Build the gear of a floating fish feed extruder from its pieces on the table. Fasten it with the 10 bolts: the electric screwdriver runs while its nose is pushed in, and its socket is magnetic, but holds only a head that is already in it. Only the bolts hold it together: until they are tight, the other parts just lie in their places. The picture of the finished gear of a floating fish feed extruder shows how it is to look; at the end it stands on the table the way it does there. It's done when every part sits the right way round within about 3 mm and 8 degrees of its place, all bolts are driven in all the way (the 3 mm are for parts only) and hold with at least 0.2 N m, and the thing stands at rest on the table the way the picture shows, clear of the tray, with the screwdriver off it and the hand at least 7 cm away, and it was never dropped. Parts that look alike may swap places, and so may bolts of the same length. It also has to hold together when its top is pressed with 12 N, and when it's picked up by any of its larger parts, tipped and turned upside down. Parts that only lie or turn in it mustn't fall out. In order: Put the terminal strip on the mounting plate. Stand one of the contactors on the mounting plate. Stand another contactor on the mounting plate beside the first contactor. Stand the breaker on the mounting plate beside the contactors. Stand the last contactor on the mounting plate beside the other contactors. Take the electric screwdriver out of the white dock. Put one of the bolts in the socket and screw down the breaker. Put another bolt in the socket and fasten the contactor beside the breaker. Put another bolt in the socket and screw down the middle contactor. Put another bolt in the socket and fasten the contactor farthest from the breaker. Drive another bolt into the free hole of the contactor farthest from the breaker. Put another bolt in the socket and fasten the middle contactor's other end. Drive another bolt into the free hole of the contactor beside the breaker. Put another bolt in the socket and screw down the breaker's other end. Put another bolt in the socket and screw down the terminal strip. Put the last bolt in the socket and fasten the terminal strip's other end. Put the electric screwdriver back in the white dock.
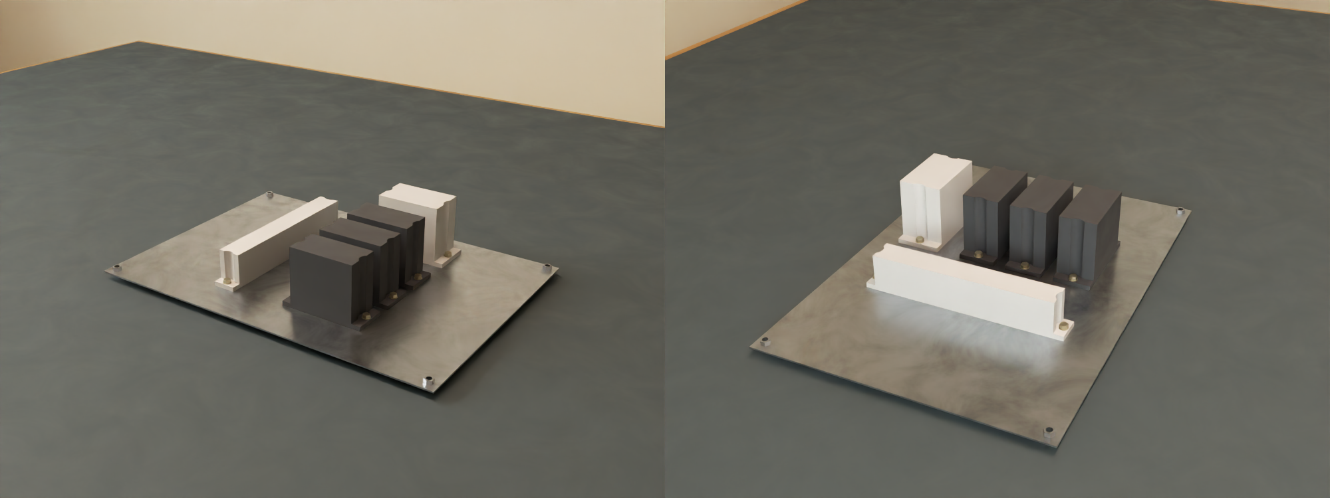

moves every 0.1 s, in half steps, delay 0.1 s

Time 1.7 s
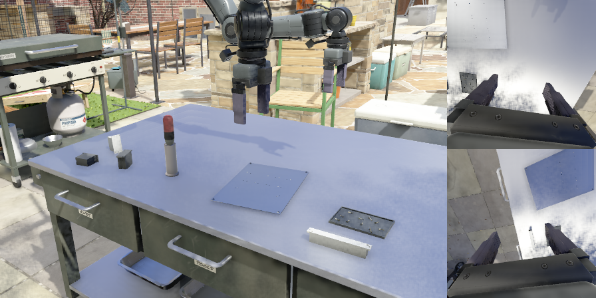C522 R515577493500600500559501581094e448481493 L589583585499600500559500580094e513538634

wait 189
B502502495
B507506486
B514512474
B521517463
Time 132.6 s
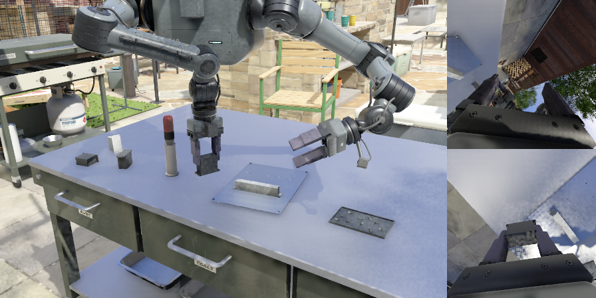C522 R486623535500600499584501554055e424525514 L543602492408536488480427435091e615559574

B485508549
B483510558
B481510565
B479511570
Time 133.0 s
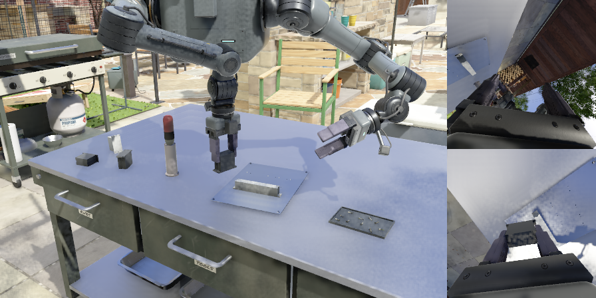C522 R502623542500600499574501568055e444525509 L566602509411536472492427432091e621559602

R499500502 B478511572
B478511571
B480510567
B482509560
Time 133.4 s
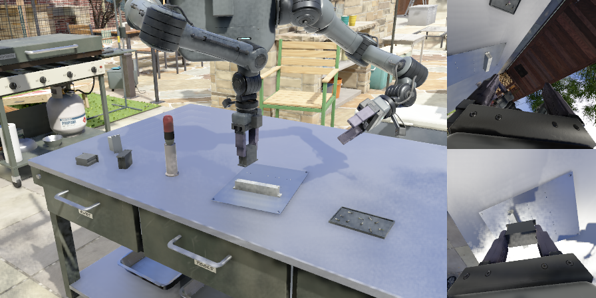C522 R519623554500600499557501582055e469525509 L588602536419536453507427432091e622559638

B485508551
B489506540
B492504527
B496502513
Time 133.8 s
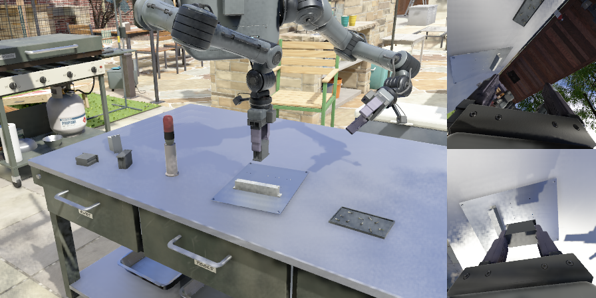C522 R527623562500600499546501589055e484525511 L598602554426536443516427433091e618559659

hold
hold
hold
hold
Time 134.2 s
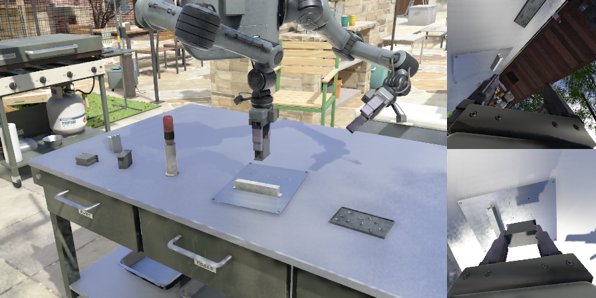C522 R527623562500600499546501589055e484525511 L598602554426536443516427433091e618559660

hold
hold
hold
hold
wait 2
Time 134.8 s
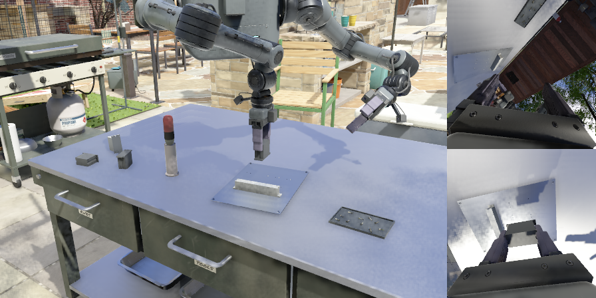C522 R527623562500600499546501589055e484525511 L598602554426536443516427433091e618559660

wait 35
R499510502
R497526503500498500500
R495542503
R496554501500498500500
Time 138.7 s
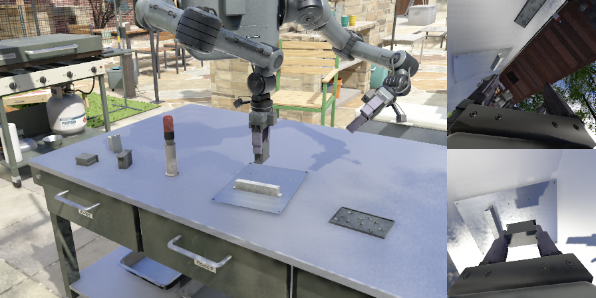C522 R527628562500600499545501589055e485529512 L598602554426536443516427433091e618559660

R496556501
R498550499e488552505
R498538499
R498528499
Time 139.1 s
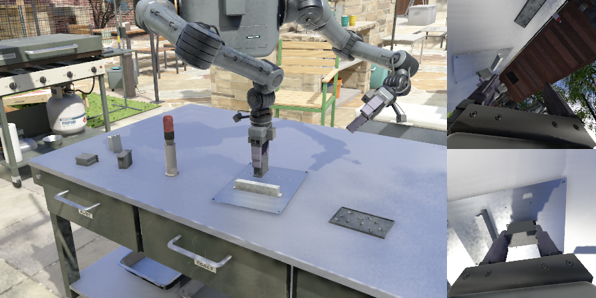C522 R526639563500600499544501590055e483539513 L598602554426536443516427433091e618560660

R500518500
hold
R500500500
hold
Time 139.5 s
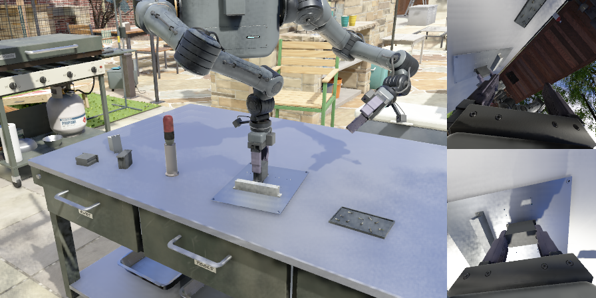C522 R526642563500600499544501590055e483540514 L598602554426536443516427433091e618560660

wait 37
R502502501
R504504501e501512504
R502504501e495520505
R500504500e491520504
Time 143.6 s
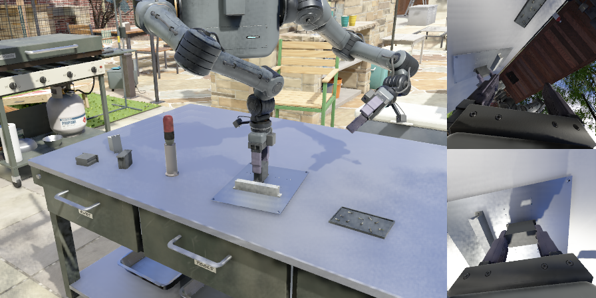C522 R527642563500600499544501590055e482543514 L598602554426536443516427433091e618560660

R502504501500500500500e493520504
R502504501
R502504501
R502504501
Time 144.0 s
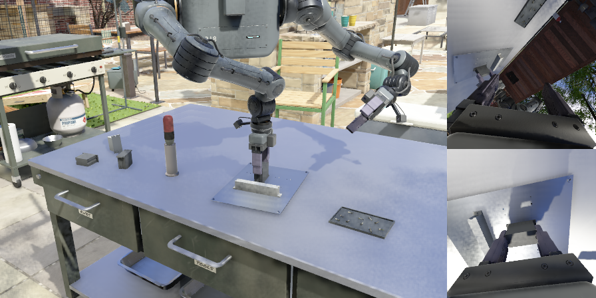C522 R527643563500600499544501590055e481545514 L598602554426536443516427433091e618559660

hold
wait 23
R500500500498500499516
hold
hold
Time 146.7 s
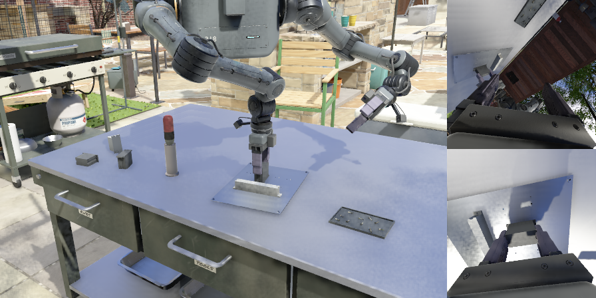C522 R527643563500600499544501590055e481545514 L598602554426536443516427433091e618560660

hold
hold
hold
hold
R500492500
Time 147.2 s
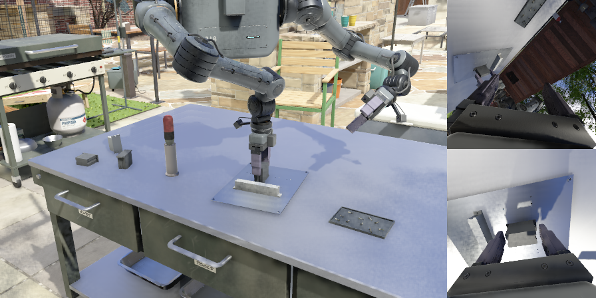C522 R527643563500600499544501590071e481545514 L598602554426536443516427433091e618559660

R498478499
R498462499
R502450501
R502452501
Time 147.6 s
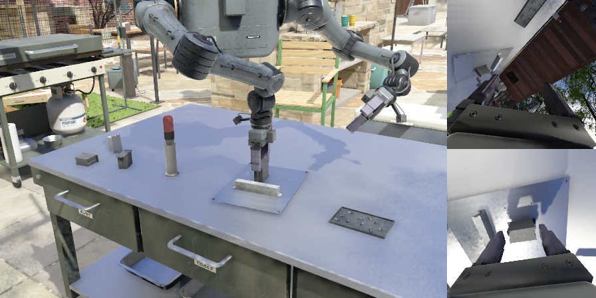C522 R527637563500600499544501590071e481541513 L598602554426536443516427433091e618559660

R500464500e506468493
R498478499
hold
hold
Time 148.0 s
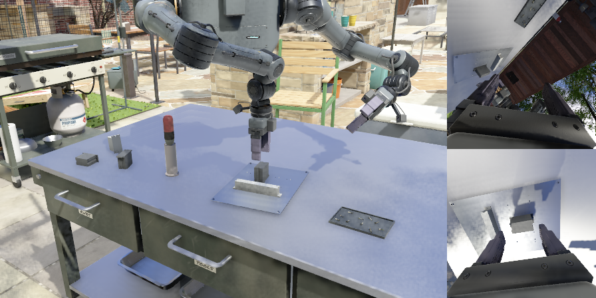C522 R527630563500600499544501590071e482536512 L598602554426536443516427433091e618560660

hold
hold
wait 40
R500494500 L500494500
R500480500e502476501 L500480500e500478500
